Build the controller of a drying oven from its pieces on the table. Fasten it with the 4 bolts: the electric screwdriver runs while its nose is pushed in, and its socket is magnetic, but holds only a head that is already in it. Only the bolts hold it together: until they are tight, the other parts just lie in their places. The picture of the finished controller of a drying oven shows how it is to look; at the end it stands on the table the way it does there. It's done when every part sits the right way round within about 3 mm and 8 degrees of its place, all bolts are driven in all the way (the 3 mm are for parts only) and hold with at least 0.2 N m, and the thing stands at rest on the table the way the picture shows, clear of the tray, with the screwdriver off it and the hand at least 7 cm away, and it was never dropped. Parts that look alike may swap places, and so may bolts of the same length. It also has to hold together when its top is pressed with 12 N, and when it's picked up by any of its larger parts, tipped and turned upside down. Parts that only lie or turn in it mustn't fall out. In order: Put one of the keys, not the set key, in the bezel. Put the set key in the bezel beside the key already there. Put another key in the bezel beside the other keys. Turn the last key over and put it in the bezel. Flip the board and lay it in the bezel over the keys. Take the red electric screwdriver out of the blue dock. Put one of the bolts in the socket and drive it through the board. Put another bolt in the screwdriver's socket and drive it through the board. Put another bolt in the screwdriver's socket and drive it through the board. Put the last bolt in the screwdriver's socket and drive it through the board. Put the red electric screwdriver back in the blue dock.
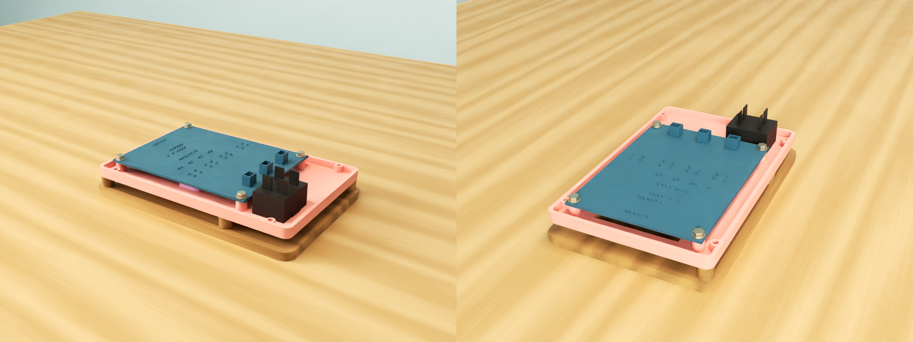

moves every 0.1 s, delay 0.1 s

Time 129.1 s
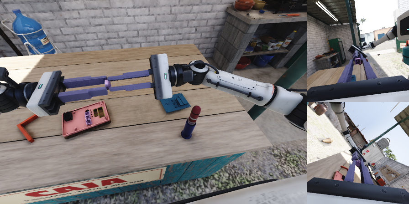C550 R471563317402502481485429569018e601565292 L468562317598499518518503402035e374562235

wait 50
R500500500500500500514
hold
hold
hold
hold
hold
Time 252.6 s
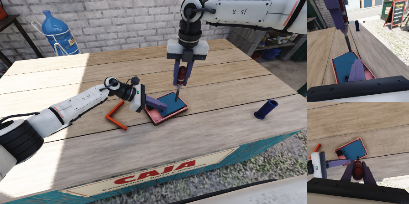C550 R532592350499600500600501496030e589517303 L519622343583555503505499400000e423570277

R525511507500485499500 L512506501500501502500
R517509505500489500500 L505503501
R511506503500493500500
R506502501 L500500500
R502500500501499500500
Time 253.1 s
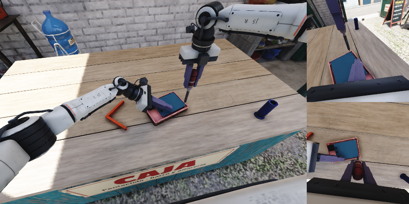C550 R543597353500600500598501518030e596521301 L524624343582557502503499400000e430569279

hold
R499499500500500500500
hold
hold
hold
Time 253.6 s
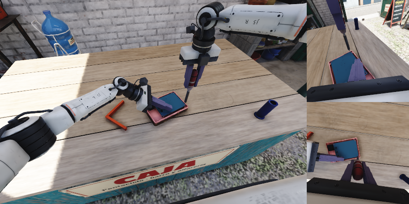C550 R543597353499600500598501518030e597521300 L524624343582557502503499400000e430569279

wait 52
R500501500
R500503499
R500504499
R500504499
R499504499 L500501500
R499503499 L500503500
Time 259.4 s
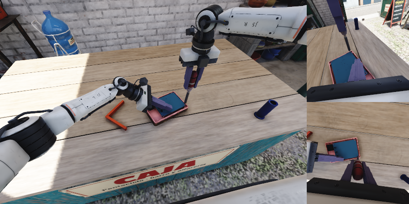C550 R543599353499600500598500518030e597522300 L524624343582557502503499400000e430569279

R499502500 L500506500
R500502500 L499507500
R500502500 L500507500500499501500
R500502500 L501507500
L501505500500500500500
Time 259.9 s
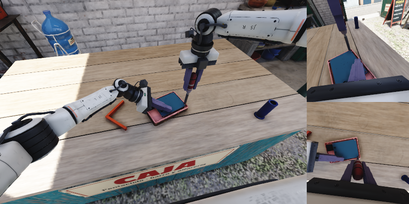C550 R543601353499600500598501518030e597523301 L524627343582557503504499400000e432570278

L500504500
L500504500
hold
hold
hold
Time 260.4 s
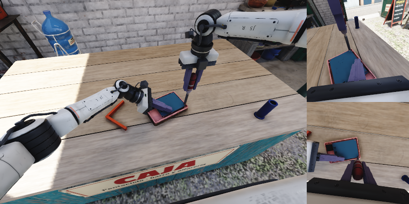C550 R543601353499600500598501518030e597523301 L524628344582557503504499400000e433571278

R500500500
R500502500
R500504500
R500505500
R500506500
hold
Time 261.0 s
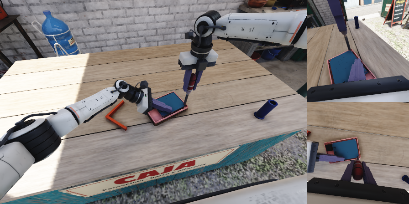C550 R543602353500600500598500518030e597524301 L524628344582557503504499400000e433571279

R500506500
hold
R501506500
R501506500
R501507501
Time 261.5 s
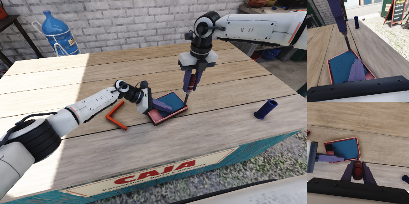C550 R543602353500600500598500518030e596524301 L524628344582557503504499400000e433571279

hold
R500506501
R499506500
R499507500
hold
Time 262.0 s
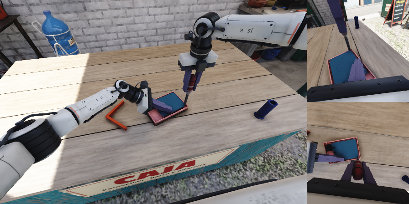C550 R543603353500600500598500518030e596524302 L524628344582557503504499400000e433571279

R500507500
hold
R500507500
R500507500
R500507500
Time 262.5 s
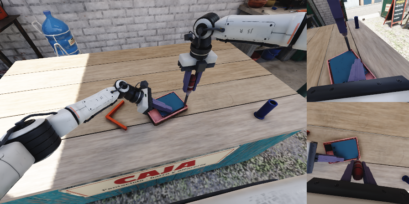C550 R543603353500600500598500518030e596524302 L524628344582557503504499400000e433571279

R500508500
hold
hold
hold
hold
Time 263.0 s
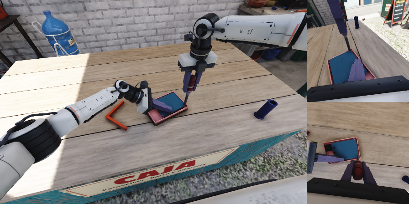C550 R543603353500600500598500518030e596524302 L524628344582557503504499400000e433571279

hold
R500507500
hold
R500508500
hold
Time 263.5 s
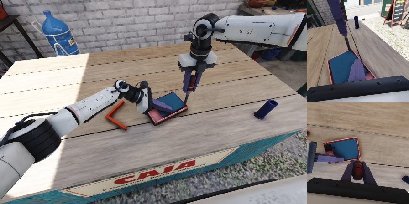C550 R543604353500600500598500518030e596524302 L524628344582557503504499400000e433571279

hold
hold
hold
hold
R500508499
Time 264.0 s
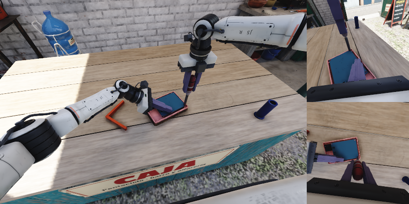C550 R543604353500600501598500520030e596524302 L524628344582557503504499400000e433571279

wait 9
R500507499
R500506499
R501504499
R501501499
R501497499
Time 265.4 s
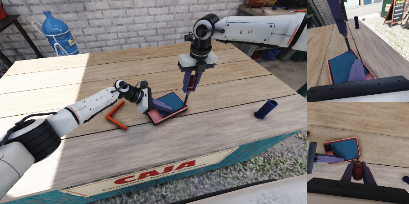C550 R543604353500600501598500518030e597524301 L524628344582557503504499400000e433571279

R500493499
R500488499
R499481499
R498481500
R499484500 L498501499
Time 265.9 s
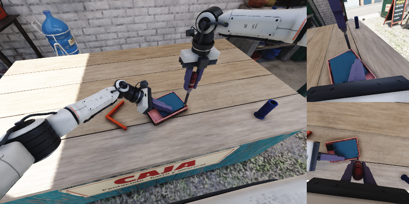C550 R543598352499600500598501518030e597522301 L524628344582557503504499400000e433571278

R500488501 L495496499500500501514
R500493501 L491491499500500501511
L487486499
L487487499
L490491499
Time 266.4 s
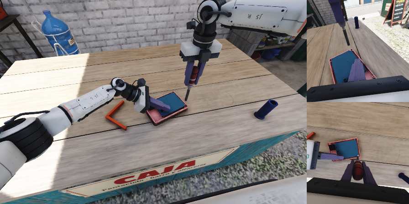C550 R543593353499600500598501518030e597520300 L521624343582558503504499400000e427569278

L495495500
hold
hold
hold
hold
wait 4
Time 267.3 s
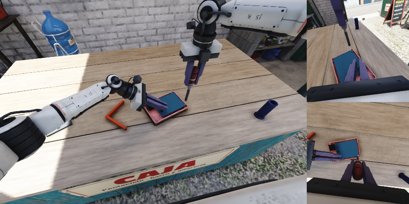C550 R543593353499600500598501518030e597520300 L518622343582558503504499400011e425568278

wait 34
R499499499 L499499499
R496497499 L496496499500500501500
R491493498 L491492500499499502500
R484489495 L484489500499499504500
R477487493 L477488499498499505500
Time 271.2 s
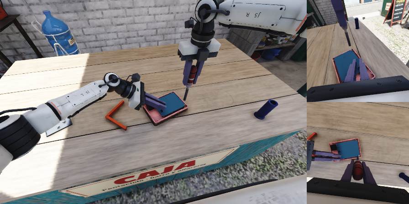C550 R540592352499600500598501518030e596520301 L515619343580560503505498400011e422567278

R469485491 L468485499498499507500
R463485489 L461484498497498508500
R457485488 L455484497497498509500
R454486488e467489507 L451487496497498510500
R453487488 L449490495497498510500
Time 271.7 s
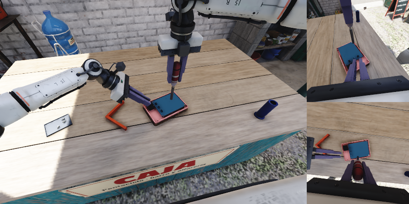C550 R520584347500600500598500518030e585516304 L495611342570571503509495401011e409557277

R454489488 L448494494496498510500
R454490487 L447496496496498510500
R455491486 L446497498497497511500
R457495485 L446499496497497511500
R462498486 L446500495497498510500e484485490
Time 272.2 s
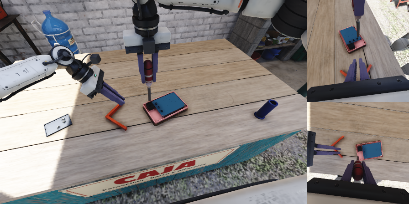C550 R495579340500600500598500518030e565512307 L466608341555583502516492402011e397547272

R469501489e475499498 L447502497498498510500
R477502492 L447503498498497511500
R484502494 L449504497498497511500
R491503496 L449507496498497510500
R496501499 L448506496498497510500
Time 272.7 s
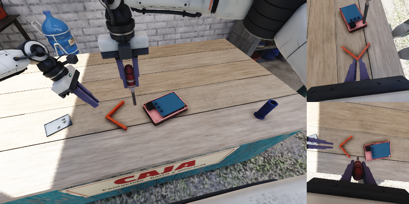C550 R481580335500600500598500518030e552512306 L437611339538592501522492403011e390540267

L447507494498496511500
L447510495498496511500
L445513496498497511500
R500499500 L448517497499497510500
L452520497499497510500
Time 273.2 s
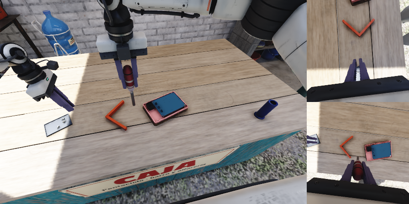C550 R481580335499600500598501518030e551512306 L408616337520598500530494405011e386539263

L457523497499497510500
L464523498499497509500
L472522498500497508500
L480519499500498507500
L488513500500499505500
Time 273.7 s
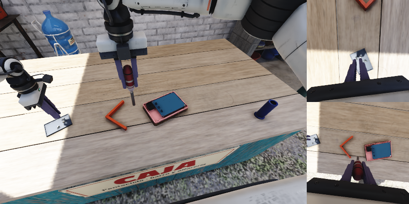C550 R481580335499600500598501518030e551512306 L388628336504600499536498407011e386543262

L494508500500499503500
hold
L500501500
hold
hold
hold
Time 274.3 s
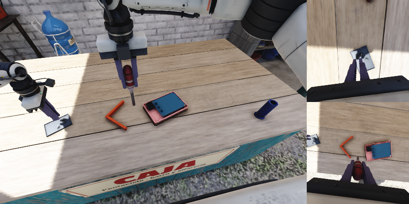C550 R481580335499600500598501518030e551512306 L385631336500600499537499407011e387544263

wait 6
L500501500
L500503500500501500500
L501506500500502500500
L501509501500502500500
L500511501500502500500
L501510500
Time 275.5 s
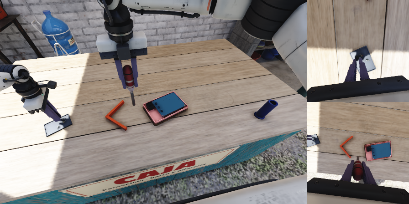C550 R481580335499600500598501518030e551512306 L386634336500600499535499406011e388545264

L502508500
L501505501
L500503500
L500503500
L500504500
L500505499
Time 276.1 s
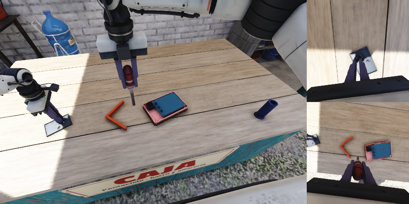C550 R481580335499600500598501518030e551512306 L386637336500600499534499406010e389547264

L500505499500500499490
hold
hold
hold
hold
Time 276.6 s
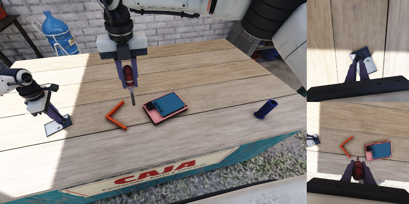C550 R481580335499600500598501518030e551512306 L386637337500600500534500406005e388547264

L501507498499500500500
L501506498
L500501500500500500500
hold
hold
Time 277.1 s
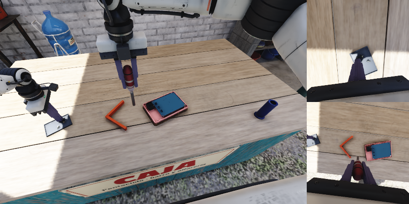C550 R481580335499600500598501518030e551512306 L386637337501600500534500406000e388547264

L500501500
hold
hold
hold
hold
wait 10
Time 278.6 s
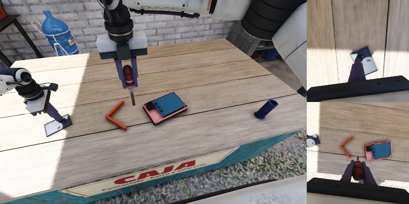C550 R481580335499600500598501518030e551512306 L386637337501600500534500406000e388547264

hold
hold
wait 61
L500500500
L500498500500499500500
L500494500500497500500
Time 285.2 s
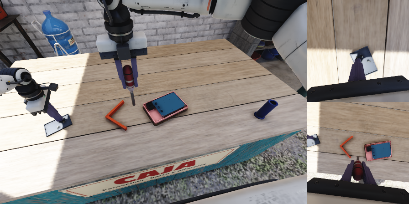C550 R481580335499600500598501518030e551512306 L386637337501600500535500406000e388547264

L500490499500494500514
L501489498499491500509
L502490498499490500500
L501493499500492500500
L500496499500495500500
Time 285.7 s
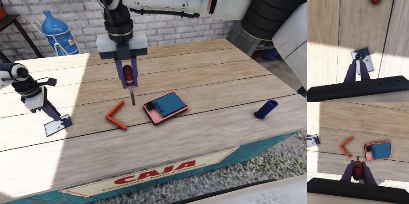C550 R481580335499600500598501518030e551512306 L386632336501600499547499412008e387545263

hold
L500499500
hold
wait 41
L500502500
L500504499
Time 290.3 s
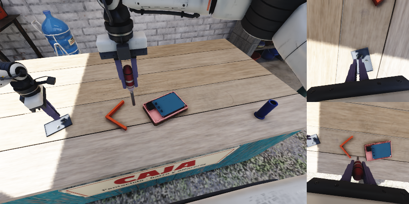C550 R481580335499600500598501518030e551512306 L386631336501600499550499413008e387544263

L500507499
L499510500
L500510501
L501509501
L501506501
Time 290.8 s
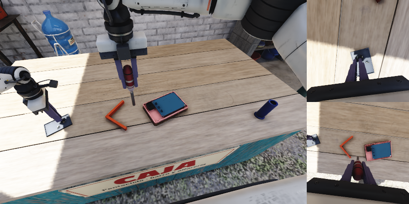C550 R481580335499600500598501518030e551512306 L386636336501600499550499413008e388546264

L500505500
L500503500
L500502500
L501501500
L501501500
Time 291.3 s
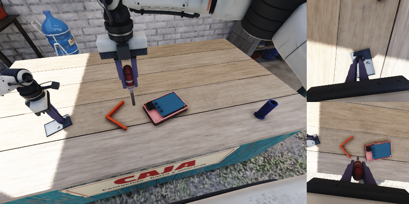C550 R481580335499600500598501518030e551512306 L386638336501600499550499413008e389548264

L500501500500499500492
hold
L500500500500500500500
hold
hold
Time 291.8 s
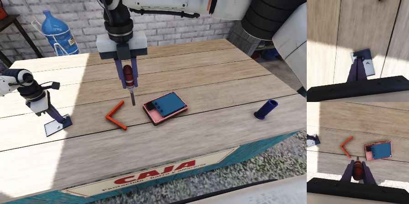C550 R481580335499600500598501518030e551512306 L386638336501600499550499414002e389548264

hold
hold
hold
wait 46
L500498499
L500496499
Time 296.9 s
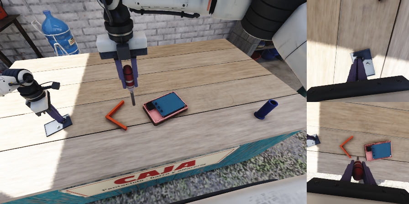C550 R481580335499600500598501518030e551512306 L386638336501600499550499414003e389548264

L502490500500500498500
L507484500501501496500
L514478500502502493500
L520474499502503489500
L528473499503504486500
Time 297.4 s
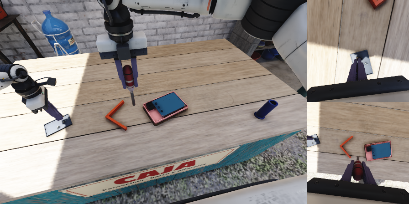C550 R481580335499600500598501518030e551512306 L390631336507600501549498413003e386545262

L536474499504504483500
L543480499504504481500
L549486499505505479500
L553490500506505479500
L555492500507505479500
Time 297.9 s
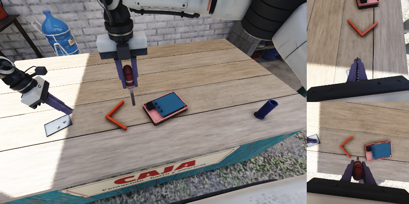C550 R481580335499600500598501518030e551512306 L410619335538592506539490409003e381545256

L556493499507504479500
L557493499507504479500e499516494
L557496499508504479500
L556499500508504479500
L555501500508503479500
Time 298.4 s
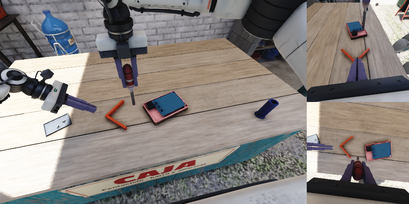C550 R481579335499600500598501518030e551512306 L441614335571570512527489404003e381553253

L554503501509502480500
L552504503509502481500
L548504505508502482500
L539504506506501485500
L530503504505500488500
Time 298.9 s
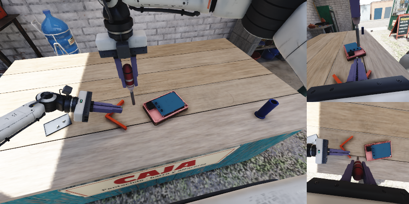C550 R481579335499600500598501518030e551512306 L469615335592537516519496402003e390571254

L521501503504500492500e517513503
L514501502503500495500
L507501501
L502501500500500499500
hold
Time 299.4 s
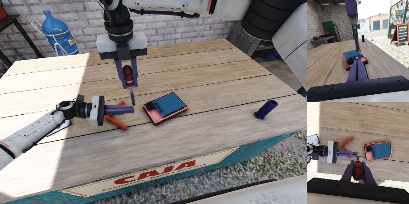C550 R481580335499600500598501518030e551512306 L480618337596522518518499402003e398579255

hold
hold
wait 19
R499501501
R497504503
R496507503
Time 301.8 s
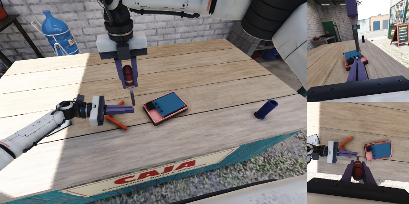C550 R481580335499600500598501518030e551512306 L480617337596522517518499402003e398579256

R495508503
R496508502
R498506501
R500503501500499500500
R500502500500496500500
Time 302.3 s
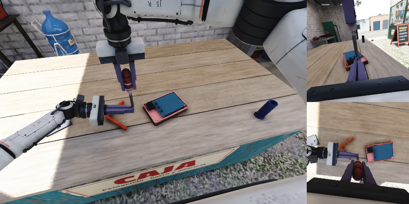C550 R479585336499600500598501518030e548515306 L480617337596522517518499402003e398579256

R500502500500491500500
R500501500500485500500
R501500500500481500500
R501499500500480500500
R500500500500480500500
